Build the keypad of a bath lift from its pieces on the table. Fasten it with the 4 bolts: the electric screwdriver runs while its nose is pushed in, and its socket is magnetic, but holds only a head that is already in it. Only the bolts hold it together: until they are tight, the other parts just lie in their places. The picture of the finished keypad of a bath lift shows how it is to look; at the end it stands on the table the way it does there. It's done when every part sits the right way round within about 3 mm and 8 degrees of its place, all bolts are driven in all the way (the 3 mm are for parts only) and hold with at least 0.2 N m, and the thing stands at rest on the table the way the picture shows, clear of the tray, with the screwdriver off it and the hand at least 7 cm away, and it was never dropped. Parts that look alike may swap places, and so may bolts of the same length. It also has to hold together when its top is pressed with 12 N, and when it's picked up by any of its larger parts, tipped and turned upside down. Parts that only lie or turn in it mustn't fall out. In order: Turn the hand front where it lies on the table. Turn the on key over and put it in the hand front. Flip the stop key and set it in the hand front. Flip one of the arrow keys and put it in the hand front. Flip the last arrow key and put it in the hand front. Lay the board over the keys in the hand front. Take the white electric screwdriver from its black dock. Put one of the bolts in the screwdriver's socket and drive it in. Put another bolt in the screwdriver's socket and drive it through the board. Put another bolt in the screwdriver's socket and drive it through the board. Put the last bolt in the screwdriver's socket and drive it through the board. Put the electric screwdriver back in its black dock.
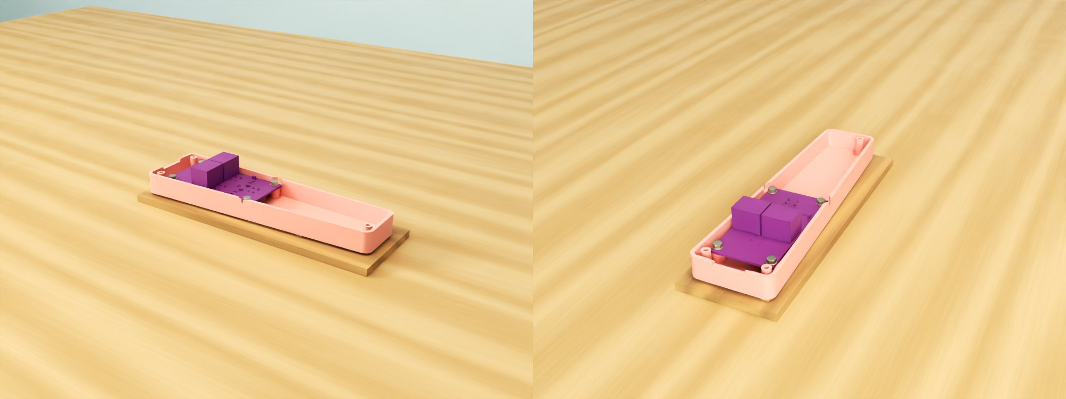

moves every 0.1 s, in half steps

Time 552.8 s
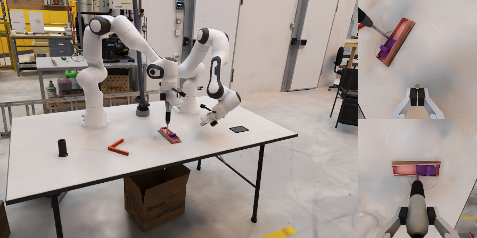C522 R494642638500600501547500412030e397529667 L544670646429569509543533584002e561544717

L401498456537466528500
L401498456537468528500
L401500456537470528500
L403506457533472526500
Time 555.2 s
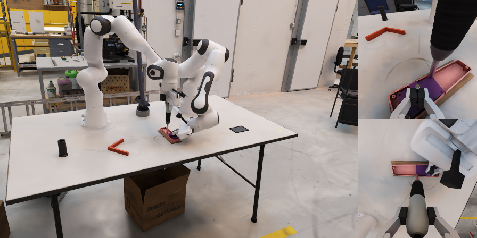C522 R494643638500600501547501412030e398530667 L502679630409540504505500600002e561562698

R499508502
hold
hold
hold
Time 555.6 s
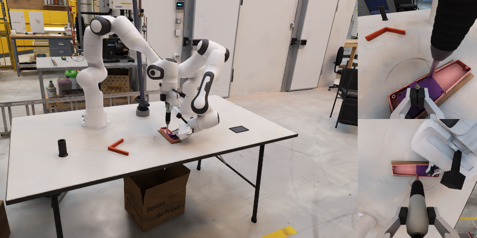C522 R494643638500600500548500412030e398530667 L502679630409540504505500600002e561562698

hold
hold
hold
hold
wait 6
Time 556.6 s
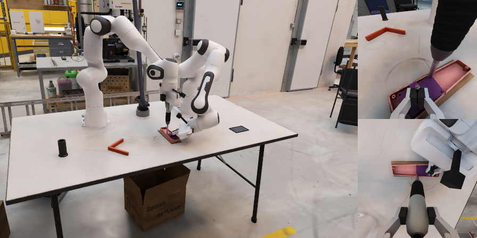C522 R494643638500600500547500412030e398530667 L502679630409540504505500600002e561562698

hold
hold
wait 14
R498504499
R498498499
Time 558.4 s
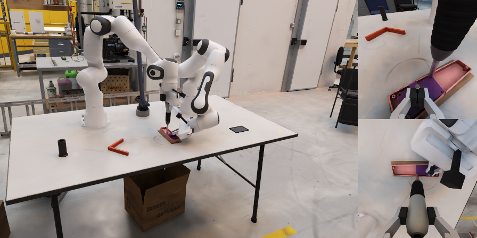C522 R494643638500600500547500412030e398530667 L502679630409540504505500600002e561562698

R498490499
R500486500
R500472500
R501456498
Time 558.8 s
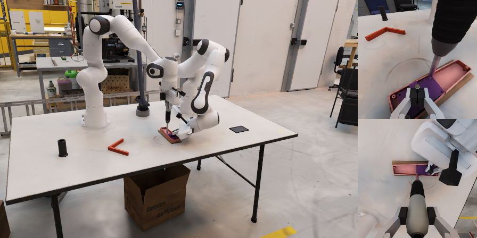C522 R494641638500600500547500412030e396529668 L502679630409540504505500600002e561562698

R503438499 L502500501
R502418501 L503492499
R511408502 L514480504501500503500
R526414504 L533468515500500507500
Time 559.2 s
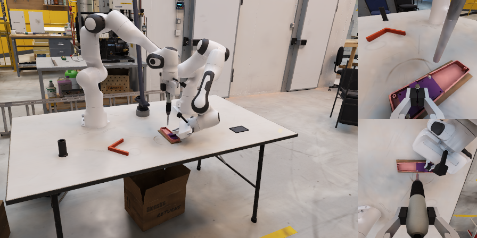C522 R495625638501600500547500412030e389527669 L503677630408540504505500600002e561561699

R545434506 L553466529500500512500
R564458510 L558468539500500516500
R573480510 L557472541502500517500e539492532
R575492514 L552476538502502517500
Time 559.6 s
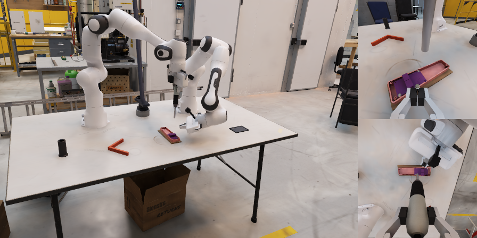C522 R504615639500600501547501412030e395529669 L512671636406533503504500600002e567557706

R569496513e556520500 L543482530501502514500
R559500509 L532486521501502510500
R545502506 L521492512501500505500
R533500503
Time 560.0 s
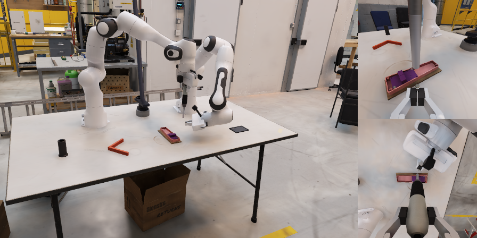C522 R519615642500600501547501412030e406533668 L521667642403524504504500600002e571556709

R521498503
hold
R502498501
R500498500
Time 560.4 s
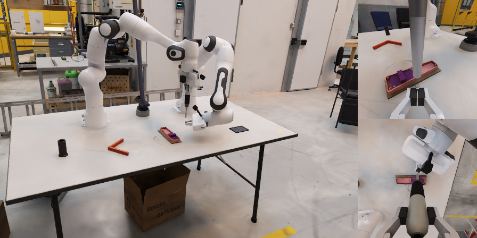C522 R522615642500600500547500412030e408534668 L521667642403524504504500600002e571557709

hold
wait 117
R500502500
R500514500
R501524498
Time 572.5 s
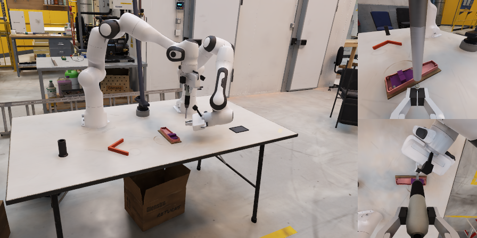C522 R522617642500600500547500412030e408534668 L521667642403524504504500600002e571557709

R501524498
R500516500
L502498501
R500502500
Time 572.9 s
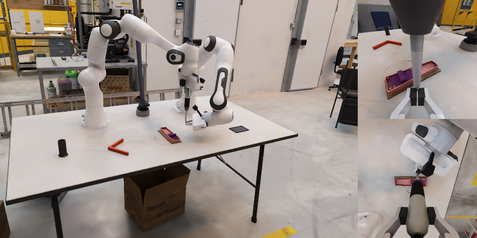C522 R522620642500600500547500412030e410535668 L521667642403524504504500600002e571556709

hold
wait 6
R499498502
hold
R501498503
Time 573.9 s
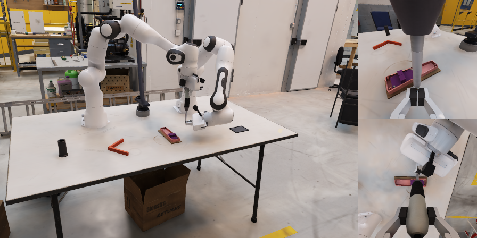C522 R522620642500600500547500412030e409535668 L521667642403524504504500600002e571556709

hold
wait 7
R500500500
R500504500
R499508502
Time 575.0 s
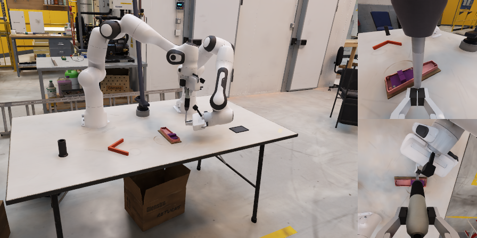C522 R522621642500600500547500412030e410535668 L521667642403524504504500600002e571556709

R499508502
R499506502
R500508500
R500510500
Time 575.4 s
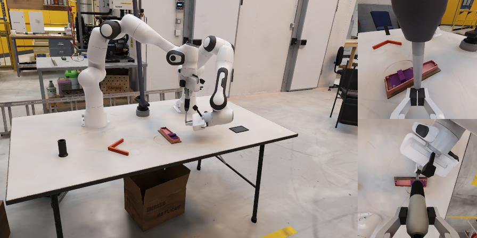C522 R522622642500600500547500412030e410535668 L521667642403524504504500600002e571557709

R500510500
R499510502
hold
L498496499501500503500
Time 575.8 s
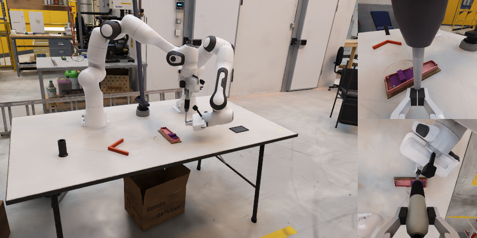C522 R522623643500600500547500412030e410535668 L521667642403524504504500600001e571557709

R498506499 L498496499501500505500
L498498499499500509500
L500498500499500513500
R500508500 L500496500502500517500
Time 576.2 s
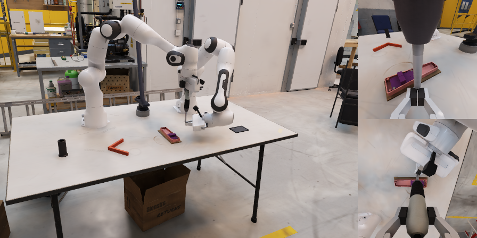C522 R522622642500600500547500412030e410535668 L521667642402519505505500600001e573559708

L498496499503500518500
R500506500 L498496499502498517500
R500502500 L500496500499498513500
R500500500 L499498502499500509500
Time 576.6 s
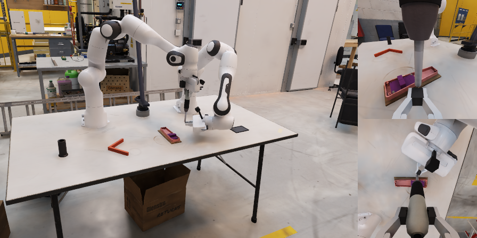C522 R522623643500600501547501412031e410535668 L521667642400508504504500600000e577564707

R501498498
R500500500500500500500 L500502500501500498500
hold
hold
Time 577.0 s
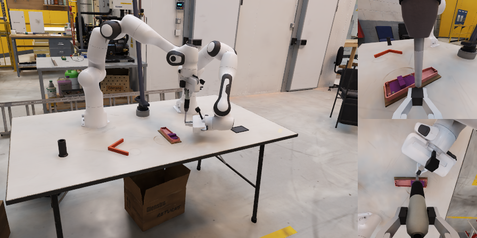C522 R522622642500600501547501412030e410535668 L521667642400507505505500600000e577564707

hold
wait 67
L500498500500500500518
hold
hold
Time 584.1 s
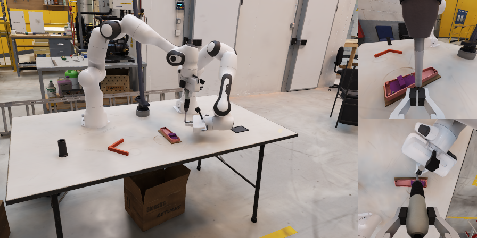C522 R522622643500600501547501412030e410535668 L521667642400507505505500600003e577564707

hold
hold
hold
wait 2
R500494500 L504500500
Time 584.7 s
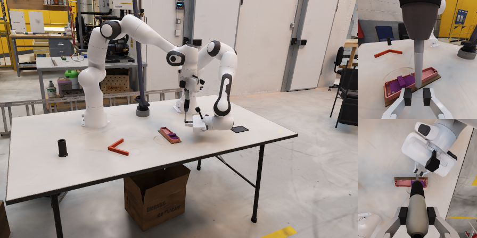C522 R522623643500600501547501412030e410535668 L521667642400507505505500600018e577564707

R500482500 L520500498
R497470498 L540502498497500498493
R479474481 L561502503487504495500
R461488461501500498500 L570500511475510492500
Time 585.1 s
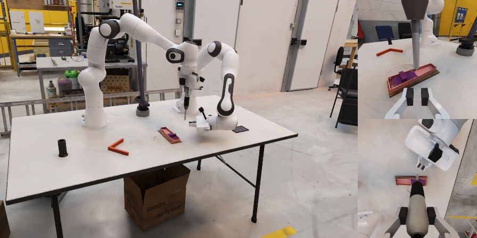C522 R520618641500600501548500412030e408534668 L528667642401509505506504600011e578564708

R443502439 L565498515463518488500
R437508430502500497500 L556500519454522484500
R436516427 L548502521448524481500
R444526437501500498500 L545504522447524480500
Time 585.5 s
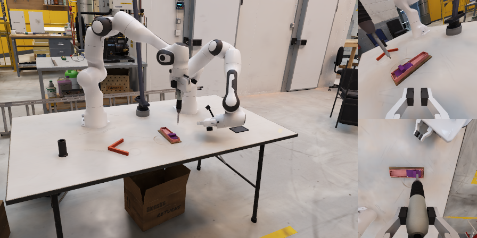C522 R508620628503600502548500412030e400530666 L541667646404523514521533592011e579561712

R460542458 L542502523447524480500
R476556474 L542500523447524480500
R489558491500500500500 L544502524448524481500
R497552498 L542502523448526481500
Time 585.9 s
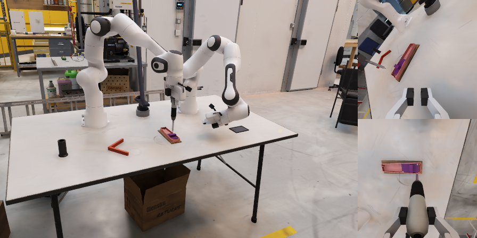C522 R502629621503600502548501412030e401531664 L549668650410540517539558571011e577554717

R500540500 L544502524450528482500
R500530500 L545500522451530481500
R500514500 L545502522453532482500
L547502523455534483500
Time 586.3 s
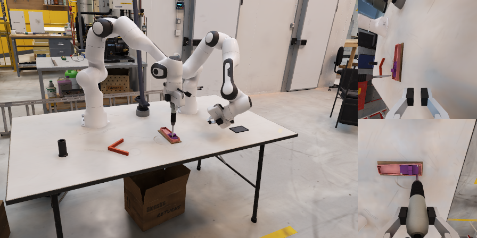C522 R502637621503600502548500412030e403532663 L558668655420557517559572536011e574548722

L547502523456536484500
L547500523456540484500
L547500523459542483500
L548500521462544482500
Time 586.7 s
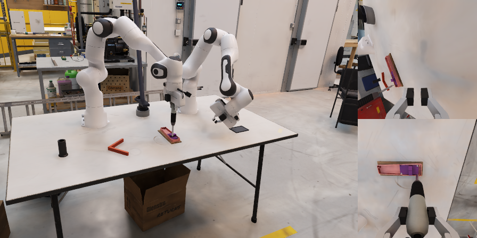C522 R502637621503600502548500412030e403532663 L568668660432572516572569493011e570543727

L547500523465544481500
L547498523466546482500
L547500523471548483500
L545502522472550481500
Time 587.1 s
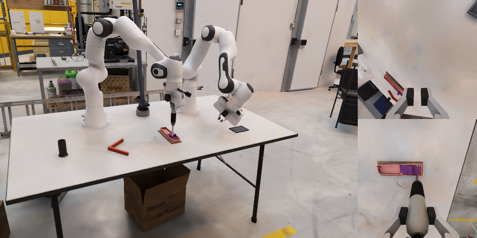C522 R502637621503600502548500412030e403532663 L578668665447584516570553452011e567539731

L545504522473550479500
R500498500498500499500 L543504521475550479500
L545502522475550479500
L545502522475550479500
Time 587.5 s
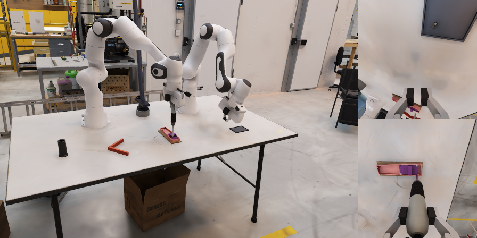C522 R502638621504600501548500412030e403532663 L589669670469594514549528417011e563536735

L547504523475552479500
L547506523477552480500
L549514524479550481500
L549522524483546481500
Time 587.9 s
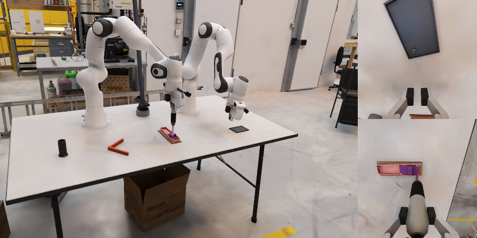C522 R502637621504600501548500412030e403532663 L599670675486599505516507402011e562534738

L545530522487538483500
L539530516492532486500e536516502
L529528515495522488500
L520522509498514492500
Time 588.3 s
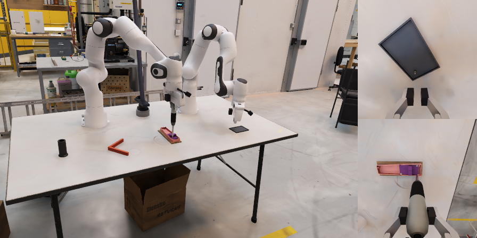C522 R502637621504600501548499412030e403532663 L607676678497600500491500400011e568537739

L510514506500508496500
hold
hold
hold
hold
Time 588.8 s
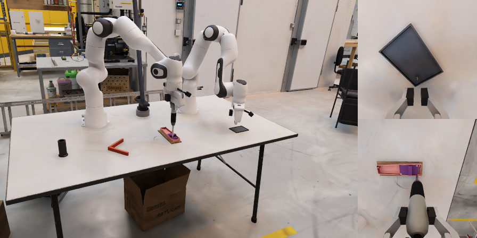C522 R502637621504600501548500412030e403532663 L608678679499600501488501401011e570538738

hold
hold
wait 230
L499508502
L496524502498498499500
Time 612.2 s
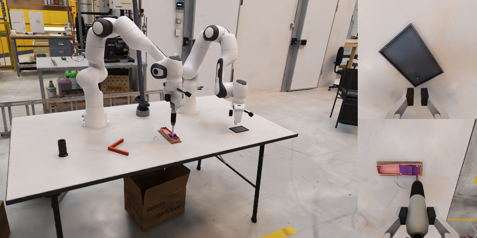C522 R502637621504600501548499412030e403532663 L608679679499600501488500401011e570539738

L496536502
L495538501500498500500
L497532501
L499524502
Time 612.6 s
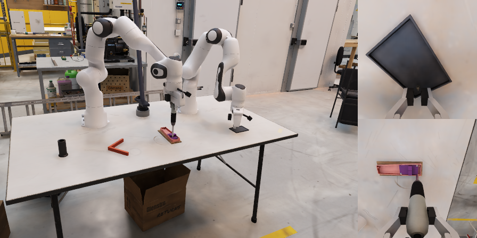C522 R502637621504600501548499412030e403532663 L607687680500600500489500401011e575543734

L500514500
L500508500
L499504497
L500504500
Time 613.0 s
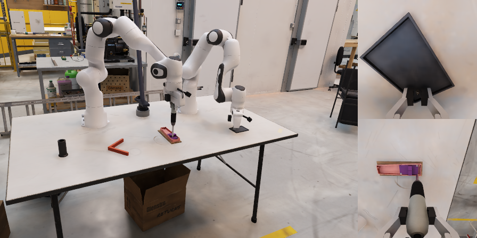C522 R502637621504600501548500412030e403532663 L607688680500600500489500401011e576544733

hold
hold
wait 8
L500502500
L501502498
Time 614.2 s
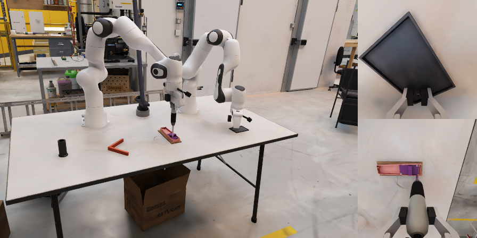C522 R502637621504600501548500412030e403532663 L607689680500600500489500401011e576544733

L501502498
hold
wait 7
L500500500500500500489
hold
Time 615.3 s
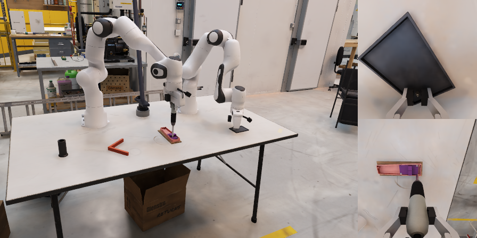C522 R502637621504600501548500412030e403532663 L607689679500600500489500401011e576545733

hold
hold
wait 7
L503500499
L507498500
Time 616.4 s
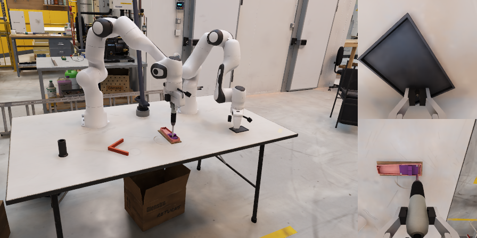C522 R502637621504600501548500412030e403532663 L608689679500600500489500401006e576545733

L514498499
L518500497
L518502497
L515502497
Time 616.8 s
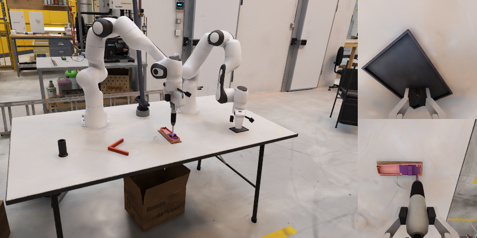C522 R502637621504600501548500412030e403532663 L611689679499600500489500401006e578545733

L511500497
L504500498500498500514
L500500500500500500505
hold
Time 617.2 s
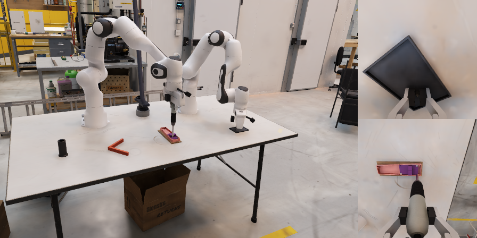C522 R502637621504600501548500412030e403532663 L612689679499600500490500401014e578546733

L500500500
hold
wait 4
L500492500500500500503
L497480501
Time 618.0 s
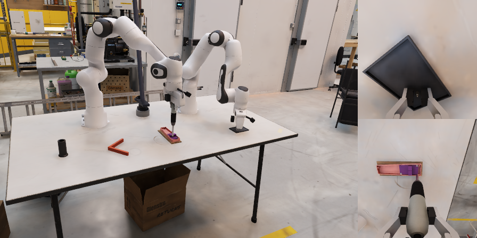C522 R502637621504600501548500412030e403532663 L612689679499600500489500401011e578546733

L493470500
L485468503500500500495
L482472503
L485478503
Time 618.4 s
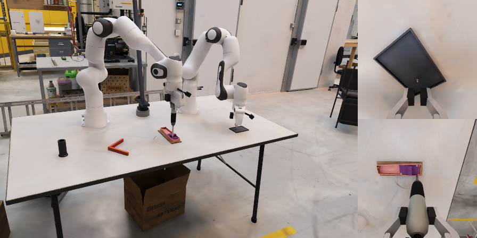C522 R502637621503600501548500412030e403532663 L609682679500600500489500401008e573541736

L491486499
L497494501
hold
hold
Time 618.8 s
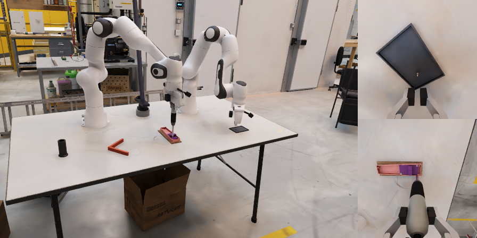C522 R502637621504600501548500412030e403532663 L608681679500600500489500401008e572540737

hold
hold
hold
hold
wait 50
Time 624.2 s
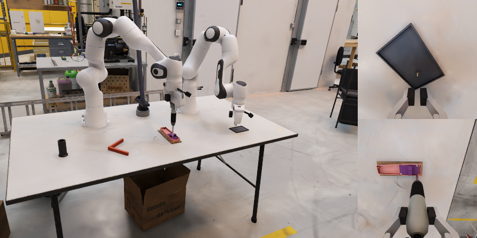C522 R502637621504600501548500412030e403532663 L608681679500600500489500401008e572540737

hold
R500500500 L500504500
R499506502 L500520500500498500500
R498512503 L500532500500496500500
R496512502 L500534500
